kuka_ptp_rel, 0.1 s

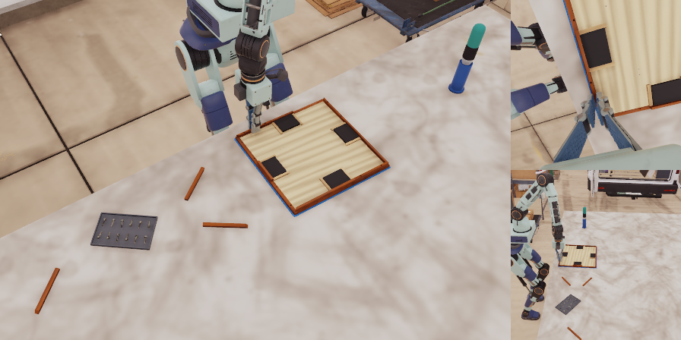R joints 10 36 -18 132 39 17 30, 342 -155 32, 0 0 -100, 100 -5 0, 5. Torso joints 354. Base. Camera 1209 -714 1099, -53 34 -78, 56 83 -1

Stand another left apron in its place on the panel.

GRIP(19.0)
